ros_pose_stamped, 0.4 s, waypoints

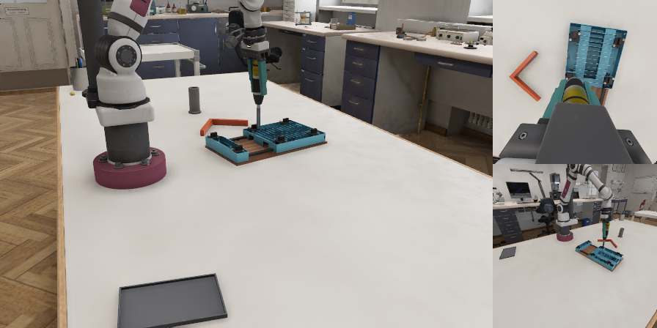R 394 122 914, 12 3 -99, 23 -97 -1, 33. Camera -107 -1009 1186, 35 86 -38, 93 -38 0
pose: {position: {x: 0.3943, y: 0.1218, z: 0.9141}, orientation: {x: -0.992, y: -0.113, z: -0.062, w: 0.010}}
gripper: {position: 0.0334}

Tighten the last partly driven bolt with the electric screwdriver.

pose: {position: {x: 0.3935, y: 0.1225, z: 0.9098}, orientation: {x: -0.992, y: -0.113, z: -0.059, w: 0.011}}
gripper: {position: 0.0008}
